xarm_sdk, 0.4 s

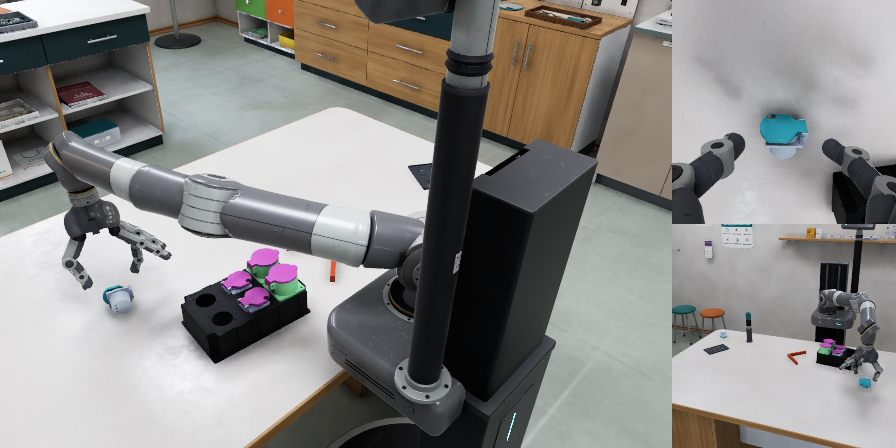R 681 328 84, -22 2 -97, -31 -95 5, 82, tips 0 -54 176, 30 124 157, 0 52 178, -30 124 157. Base. Camera -377 686 915, 57 -59 -57, -71 -70 1
arm.set_servo_cartesian([680.7, 327.8, 84.3, 177.2, 12.7, -18.5])
arm.set_gripper_position(458)
arm.move_thumb(0.0, -53.7, 175.7)
arm.move_index(30.3, 124.2, 156.9)
arm.move_middle(0.0, 51.7, 177.8)
arm.move_ring(-30.3, 124.3, 157.1)
base.move(0.0, 0.0, 0.0)

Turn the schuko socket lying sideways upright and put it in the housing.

arm.set_servo_cartesian([674.9, 327.8, 57.6, 177.1, 13.3, -18.5])
arm.set_gripper_position(461)
arm.move_thumb(0.0, -54.3, 175.7)
arm.move_index(30.3, 123.8, 157.3)
arm.move_middle(0.0, 52.2, 177.8)
